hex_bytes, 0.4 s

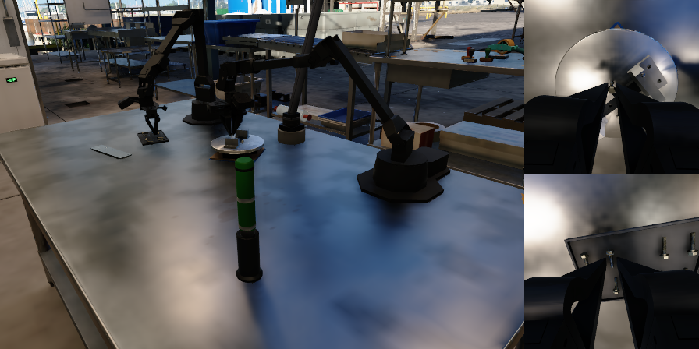R -428 421 1410, 0 100 0, 32 0 -95, 12. L -109 367 1197, -1 100 0, 88 0 48, 8. Camera 438, -1 40 92, 100 3 0

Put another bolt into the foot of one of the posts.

8067FC81E800800800D017FE80180F7FB7F57FEFFF
